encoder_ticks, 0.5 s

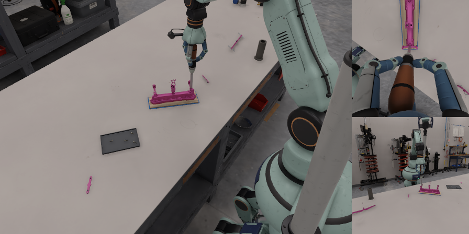R joints 22 27 88 6 57 48, 491 -191 209, 0 4 -100, 28 -96 -3, 22, tips 0 -26 145, 12 7 142, -15 8 142. Torso joints 253. Base. Camera -11 582 836, 42 -55 -73, -80 -60 -1
2298,2357,3048,2119,2700,2600,22,0,-26,145,12,7,142,-15,8,142,253,0,0,2048

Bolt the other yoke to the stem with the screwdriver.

2297,2368,3054,2120,2683,2598,7,-1,2,130,0,-2,134,8,-17,120,253,0,0,2048
